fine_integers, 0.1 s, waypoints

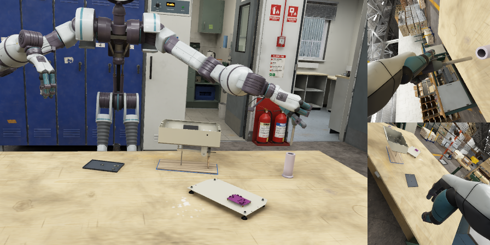R 598 -303 273, 0 0 -100, 87 50 0, 47, tips 21 24 153, 30 91 155, 6 92 154. L 887 786 274, -23 89 -39, -96 -27 -5, 0, tips 84 -118 98, 31 -53 98, 7 -54 86. Base. Camera 2123 27 532, -95 19 -24, 18 98 6
59836,-30278,27344,15741,27181,47,4667,2132,2422,15339,2963,9091,15464,596,9166,15415,88658,78595,27438,-17483,12739,11075,0,8396,-11835,9785,3105,-5323,9808,716,-5414,8643,0,0,0

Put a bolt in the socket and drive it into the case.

59834,-30286,27402,15669,27169,63,4640,2113,2411,15281,2959,9035,15484,598,9069,15450,88639,78535,27517,-17425,12641,10986,0,8405,-11698,9871,3110,-5303,9378,712,-5586,8208,53,-17,0
